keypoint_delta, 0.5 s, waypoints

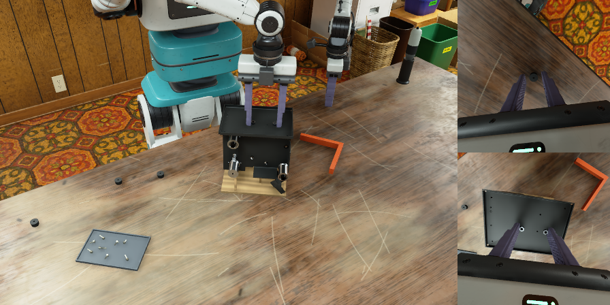R 84 597 872, 0 100 0, 99 0 -11, 64. L 342 776 1259, 1 100 0, 21 0 98, 36. Base. Camera 798, 0 63 78, 100 1 0

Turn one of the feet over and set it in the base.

R501503501508499499488499501 L499502500493501465508501535 B500500500
